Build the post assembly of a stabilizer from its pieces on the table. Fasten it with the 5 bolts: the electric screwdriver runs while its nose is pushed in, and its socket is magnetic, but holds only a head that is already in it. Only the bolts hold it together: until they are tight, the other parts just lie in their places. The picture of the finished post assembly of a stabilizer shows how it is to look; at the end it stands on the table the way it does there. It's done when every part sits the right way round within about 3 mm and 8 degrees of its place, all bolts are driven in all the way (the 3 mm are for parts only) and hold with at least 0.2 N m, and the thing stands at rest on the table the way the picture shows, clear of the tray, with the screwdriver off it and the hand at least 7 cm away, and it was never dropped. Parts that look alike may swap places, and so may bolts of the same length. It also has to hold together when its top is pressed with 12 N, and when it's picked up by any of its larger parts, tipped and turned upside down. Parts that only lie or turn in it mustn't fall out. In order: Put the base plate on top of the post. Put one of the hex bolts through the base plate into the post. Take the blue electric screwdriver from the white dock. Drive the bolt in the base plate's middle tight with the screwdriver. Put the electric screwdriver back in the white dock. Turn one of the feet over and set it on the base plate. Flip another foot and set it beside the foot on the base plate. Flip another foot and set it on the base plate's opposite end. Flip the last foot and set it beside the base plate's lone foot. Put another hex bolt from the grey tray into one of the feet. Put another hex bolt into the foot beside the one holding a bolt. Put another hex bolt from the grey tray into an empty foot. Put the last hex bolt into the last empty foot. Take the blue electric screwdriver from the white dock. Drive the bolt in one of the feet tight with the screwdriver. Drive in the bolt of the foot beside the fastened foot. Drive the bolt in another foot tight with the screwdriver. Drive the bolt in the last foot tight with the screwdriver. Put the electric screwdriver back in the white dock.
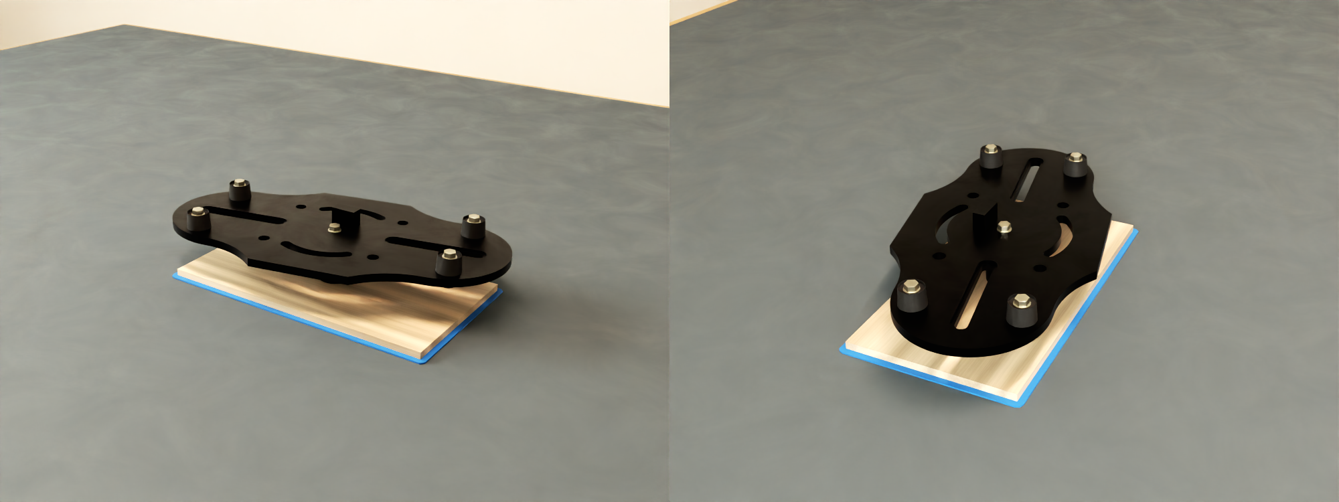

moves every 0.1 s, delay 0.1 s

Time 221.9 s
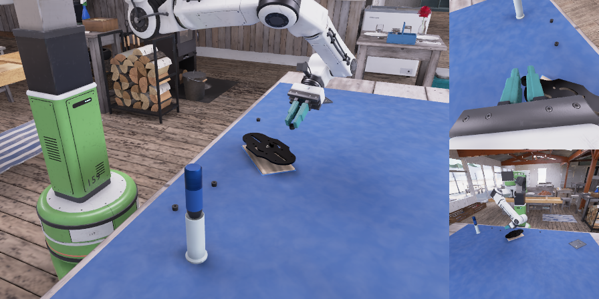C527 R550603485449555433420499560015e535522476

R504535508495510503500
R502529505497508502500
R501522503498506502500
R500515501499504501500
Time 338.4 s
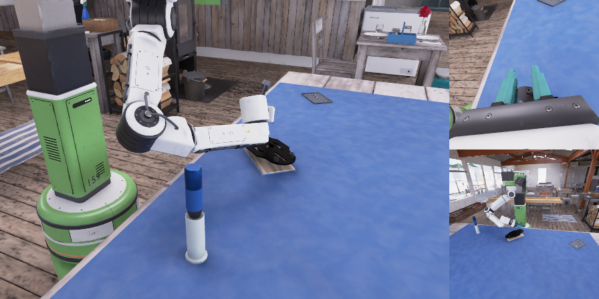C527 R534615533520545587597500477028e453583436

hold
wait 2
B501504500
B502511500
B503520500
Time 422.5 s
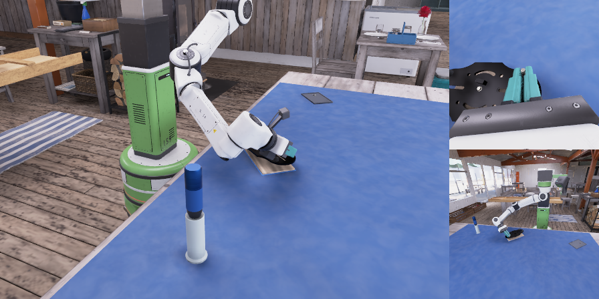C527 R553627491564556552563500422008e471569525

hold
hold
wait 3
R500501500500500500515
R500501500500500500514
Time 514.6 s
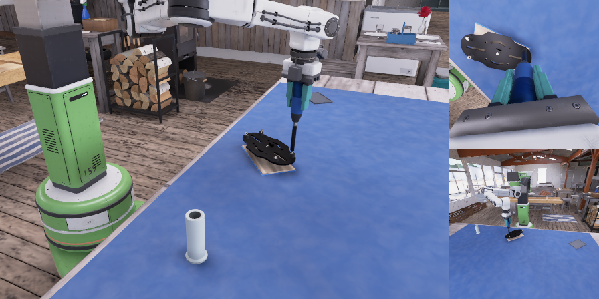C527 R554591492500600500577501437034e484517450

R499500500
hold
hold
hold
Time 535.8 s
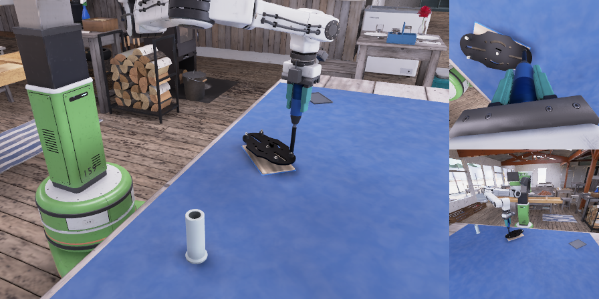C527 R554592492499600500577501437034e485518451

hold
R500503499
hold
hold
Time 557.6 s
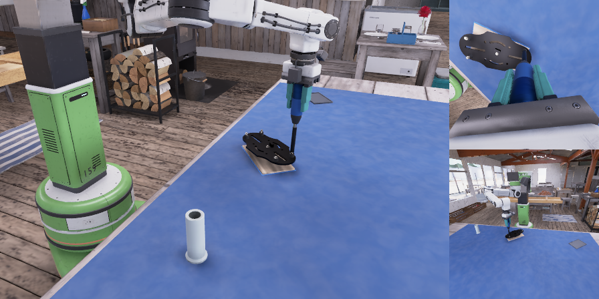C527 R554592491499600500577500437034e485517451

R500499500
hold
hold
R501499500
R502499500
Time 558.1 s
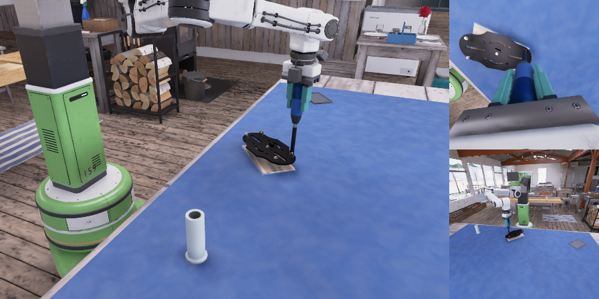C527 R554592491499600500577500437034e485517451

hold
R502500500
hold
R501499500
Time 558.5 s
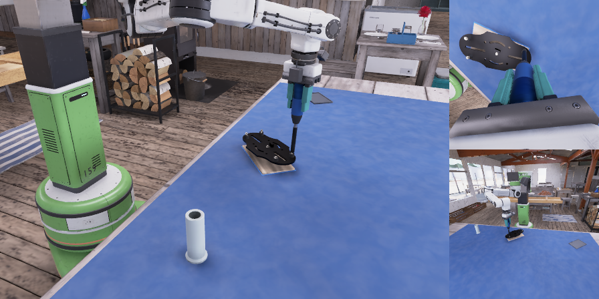C527 R555592491499600500577501437034e485517451

hold
hold
hold
hold
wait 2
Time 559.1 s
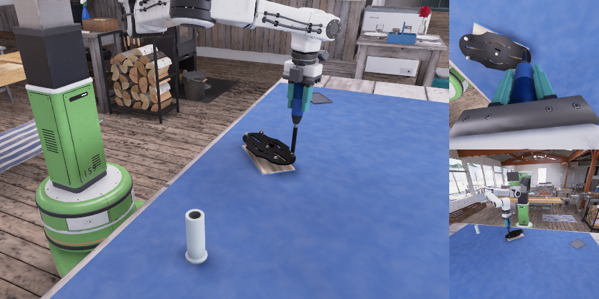C527 R555592491499600500577501437034e485517451

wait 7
R500497500
R500495500500500498500
R500493500
R500490500
R499489498
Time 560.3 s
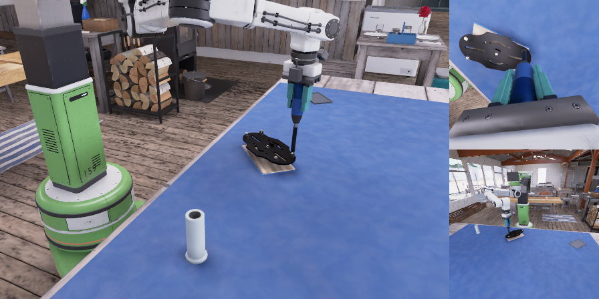C527 R555591491500600500577500437034e485517451

R496493497
R496496496
R497497497
R498498499
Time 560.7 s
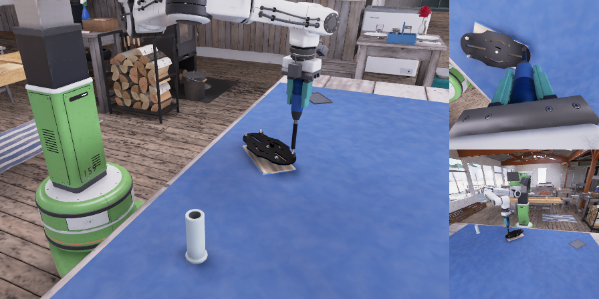C527 R554588490501600500577499437034e482515450

hold
hold
hold
hold
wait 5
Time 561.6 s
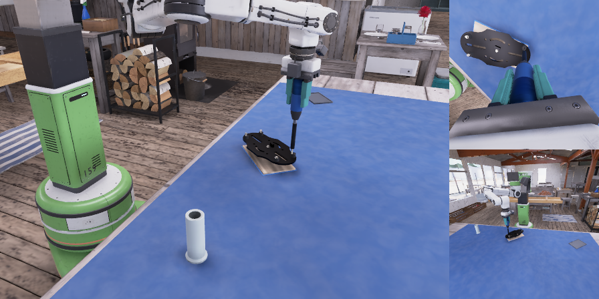C527 R553588490501600500577499437034e482515450

hold
hold
hold
hold
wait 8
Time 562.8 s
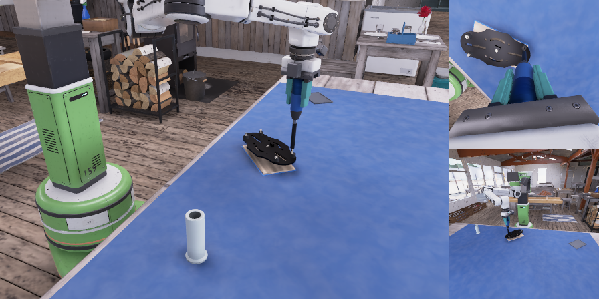C527 R553588490501600500577499437034e482515450

hold
hold
hold
hold
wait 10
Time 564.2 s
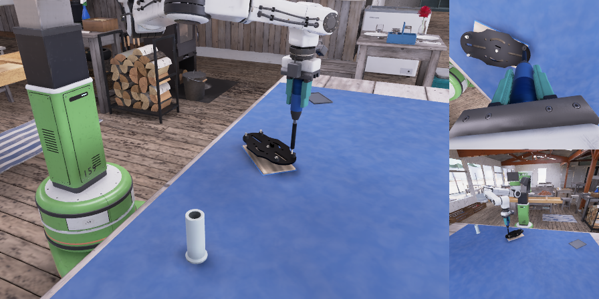C527 R553588490501600500577499437034e482515450

hold
hold
hold
hold
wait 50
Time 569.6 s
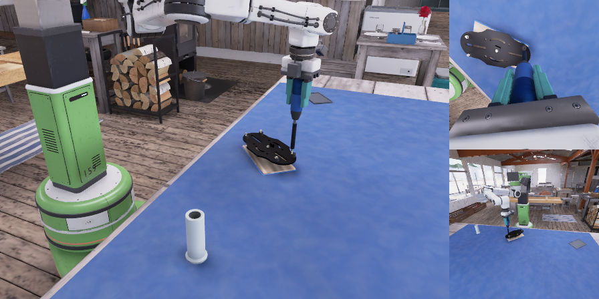C527 R553588490501600500577499437034e482515450

hold
hold
hold
hold
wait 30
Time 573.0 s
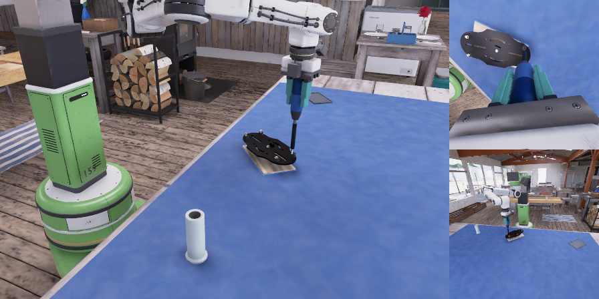C527 R553588490501600500577499437034e482515450

hold
hold
hold
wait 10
R500498500501500501500
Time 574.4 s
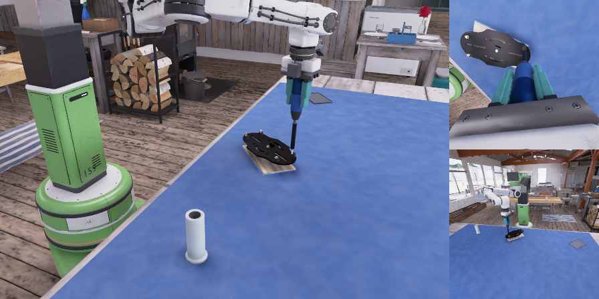C527 R553588490501600500577499437034e482515450

hold
R501498502
R502499503
R502499503
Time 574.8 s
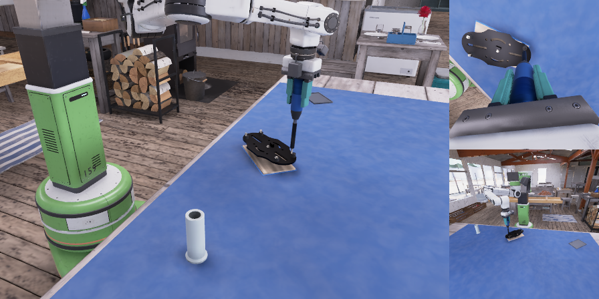C527 R554588490500600501577501437034e483516450

R502499503
R501499502
R501500501
hold
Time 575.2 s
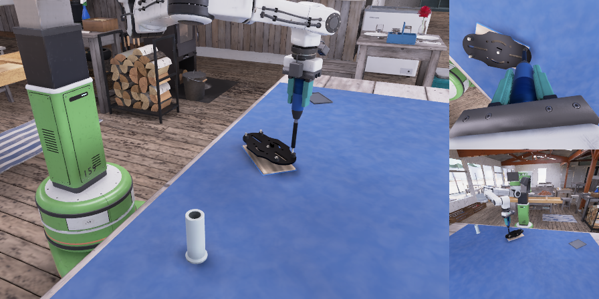C527 R554588491500600501577501437034e484516451

hold
hold
hold
hold
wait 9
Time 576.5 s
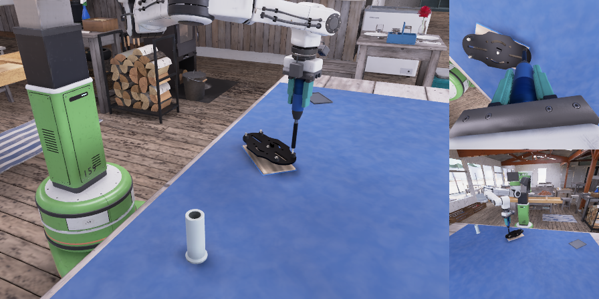C527 R555589491500600501577501437034e484516451

hold
hold
hold
hold
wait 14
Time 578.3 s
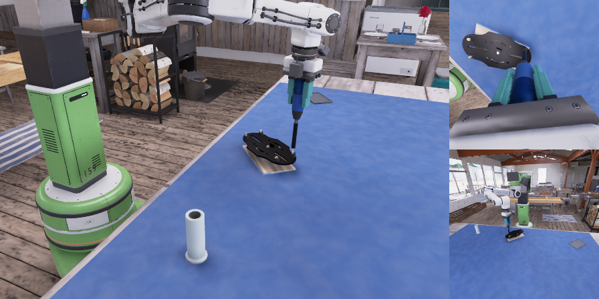C527 R555589491500600501577501437034e484516451

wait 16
R500499499
R501500499
hold
hold
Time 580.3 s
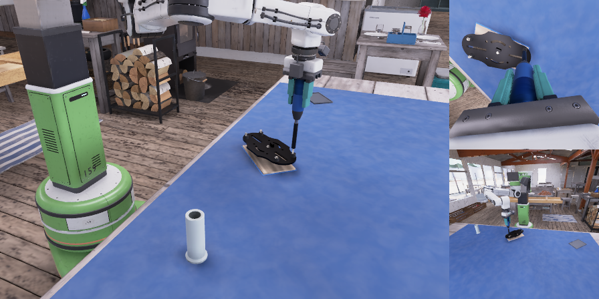C527 R555589491500600501577501437034e484516451

hold
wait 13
R500499500
R500499499
hold
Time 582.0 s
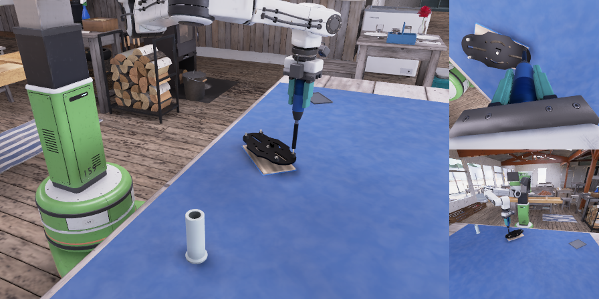C527 R555589491500600501577501437034e484516451

hold
hold
hold
hold
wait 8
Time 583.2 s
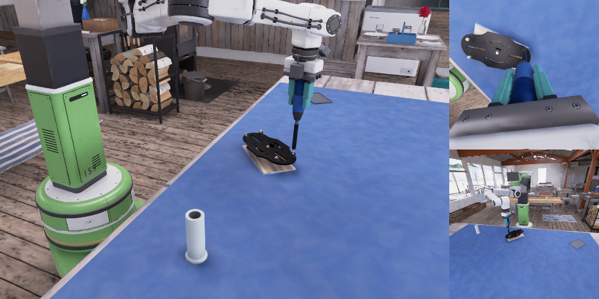C527 R555589491500600501577501437034e484516451

hold
hold
hold
hold
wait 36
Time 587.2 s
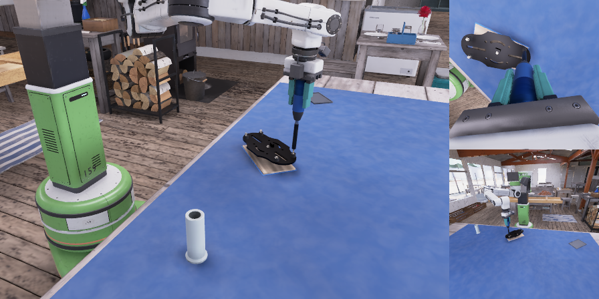C527 R555589491500600501577501437034e484516451

R500499500
R500500500
hold
R500500500
hold
R499500501
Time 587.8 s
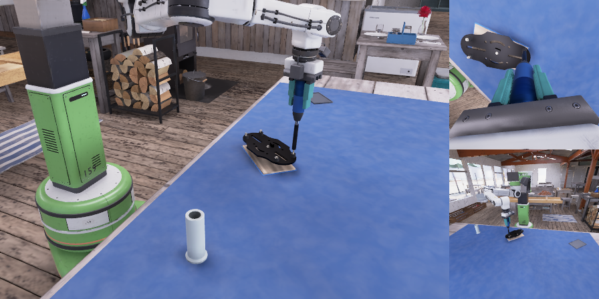C527 R555590491500600501577501437034e484517451

R499500501
R500500500
hold
R500500500
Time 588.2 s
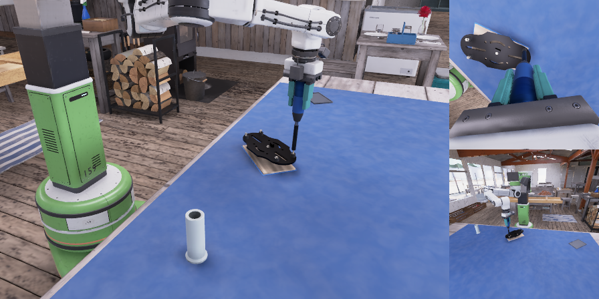C527 R555590491500600501577501437034e484517451

R500500500
R500501500
hold
hold
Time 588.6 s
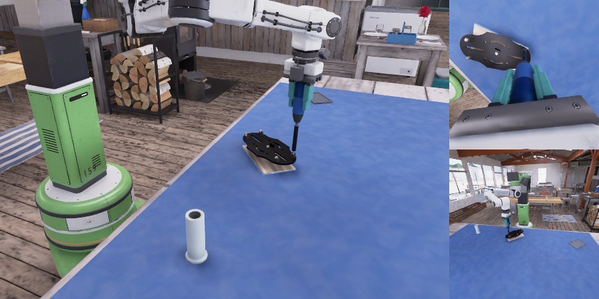C527 R555591491500600501577501437034e485517451

hold
hold
hold
hold
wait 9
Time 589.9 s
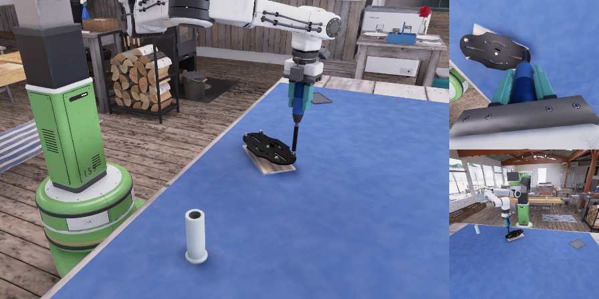C527 R555591491500600501577501437034e485517451

hold
hold
hold
hold
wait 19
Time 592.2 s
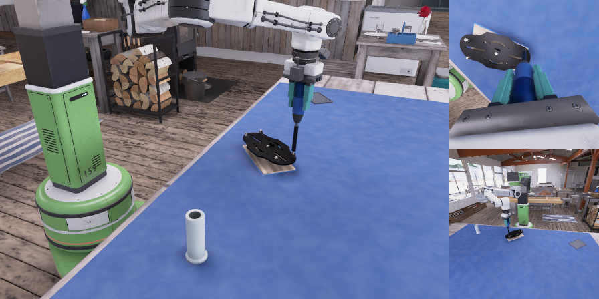C527 R555591491500600501577501437034e485517451

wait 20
R499499500
R499500501
R498500501
R498500501
R499499501
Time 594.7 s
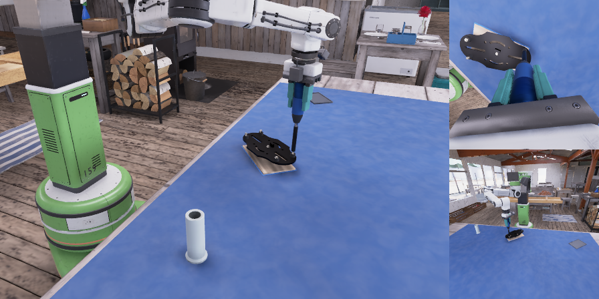C527 R555591491500600501577501437034e484517450

hold
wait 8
R500499500
R499500500
hold
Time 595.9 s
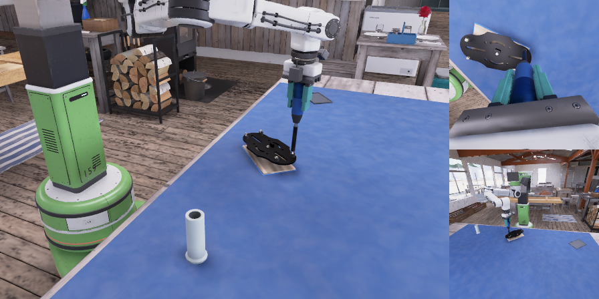C527 R555591491500600501577501437034e484517450

R500500500
R500500500
R500501500
hold
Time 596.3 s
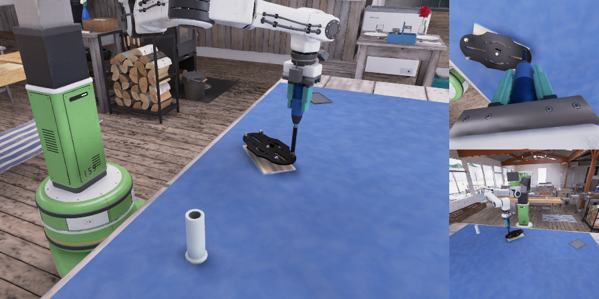C527 R555592491499600501577501437034e485518450

hold
hold
hold
hold
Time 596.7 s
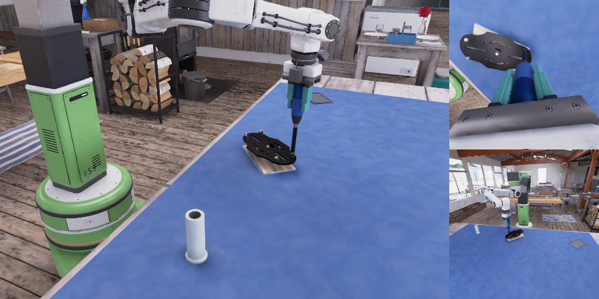C527 R555592491500600501577501437034e485518450

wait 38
R500501500
R500502500
R500503500
R500503500
R500503500
R500503500
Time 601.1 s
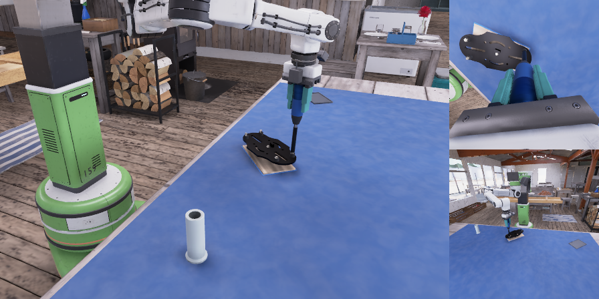C527 R555592491499600501577501437034e485518450

R500503500
R500503500
R500503500
R500504500
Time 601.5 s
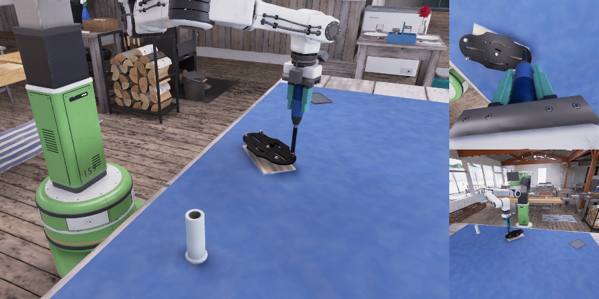C527 R555593491499600501577501437034e485518450

hold
hold
hold
R499503500
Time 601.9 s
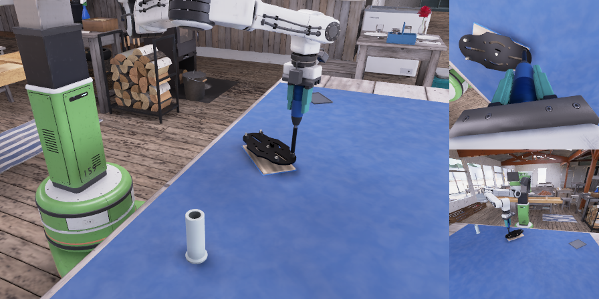C527 R555593491499600501577501437034e485518450

R499504500
hold
R500503500
R500503500
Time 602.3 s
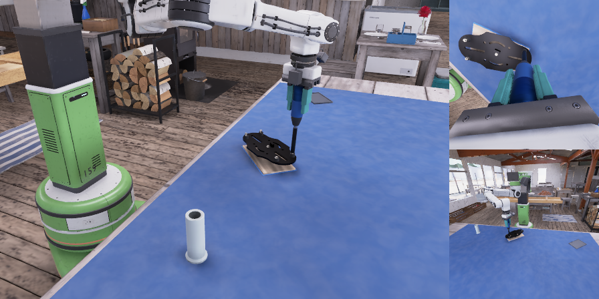C527 R554593491500600501577501437034e485519450

hold
R500504500
hold
hold
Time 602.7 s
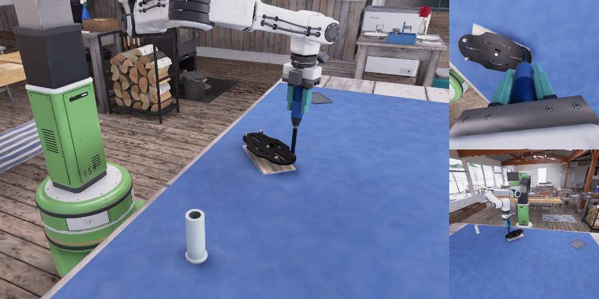C527 R554594491500600501577501437034e485519450

hold
R500504500
hold
hold
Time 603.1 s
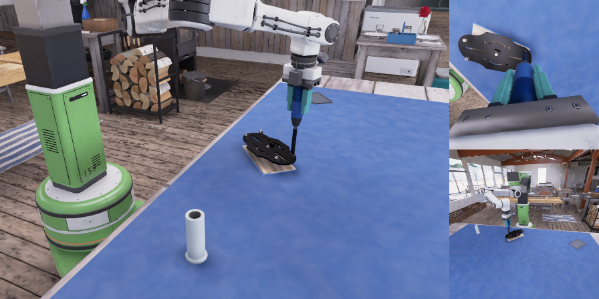C527 R555594491499600501577501437034e485519450

hold
hold
R500504500
hold
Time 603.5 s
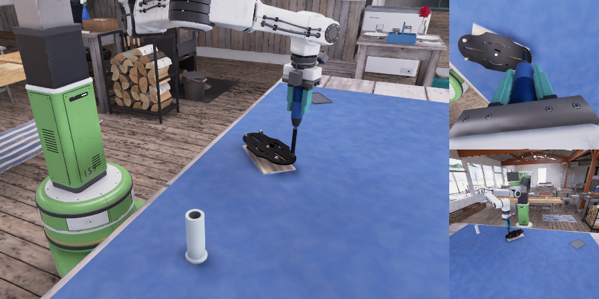C527 R555594491499600501577501437034e485519450

hold
hold
hold
R499504500
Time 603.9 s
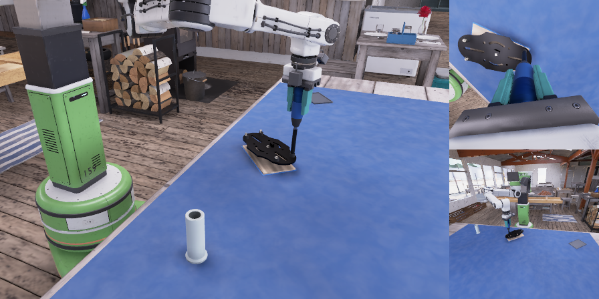C527 R555594491499600501577501437034e485519450

hold
hold
R500503500
hold
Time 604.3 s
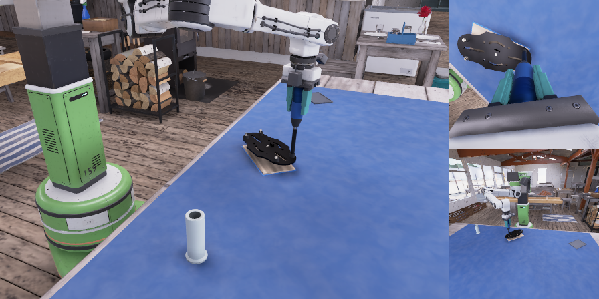C527 R554595491500600501578501437034e485519450

R500504500
hold
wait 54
R500502500
R500499500
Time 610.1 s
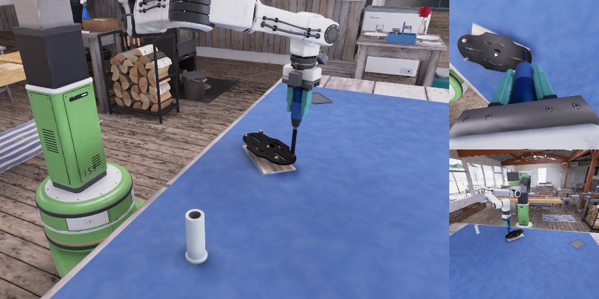C527 R554595491500600501577501437034e485519450

R499496500
R499494501
R497491503
R495486508
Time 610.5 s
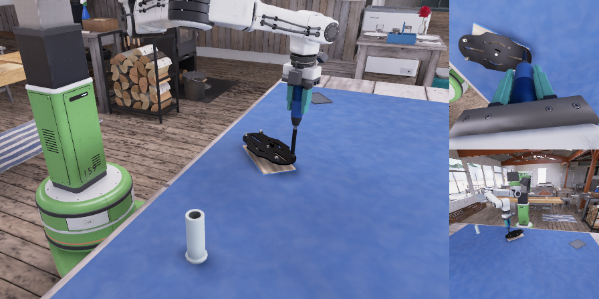C527 R554593491500600501577500437034e484519450

R492483514
R490483519
R486483525
R483485531
